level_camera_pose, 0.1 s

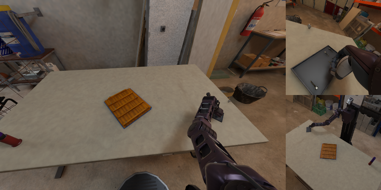R 515 611 409, 12 95 29, 92 0 -38, 0, tips 15 34 90, 16 45 91, 6 37 55, -8 35 50, -18 35 45. Base. Head -5 45. Camera 632, 0 71 70, 100 0 0
R629653352512595529592500462000t500500500i500500500m500500500r500500500l500500500 B500500500 E500500

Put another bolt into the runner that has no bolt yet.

R628649352511595528593500463000t501503499i500498499m500500499
